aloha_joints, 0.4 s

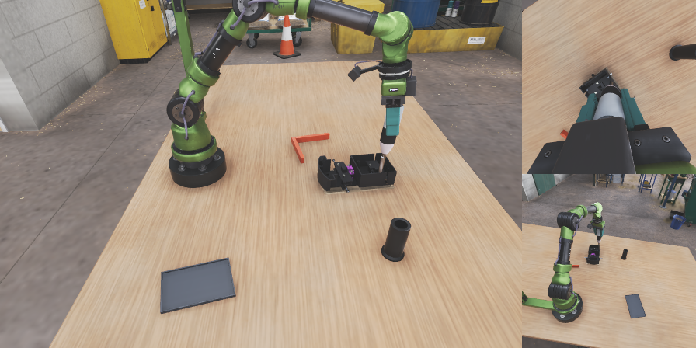R joints -1 34 -14 72 -17 78 -17, 527 -83 189, 14 -8 -99, -28 -96 4, 40. Camera 260 -793 579, -7 80 -60, 100 5 -5
[-0.017, 0.594, -0.239, 1.255, -0.298, 1.361, -0.302, 0.42]

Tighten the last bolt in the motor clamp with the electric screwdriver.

[-0.018, 0.596, -0.238, 1.273, -0.289, 1.332, -0.290, 0.32]
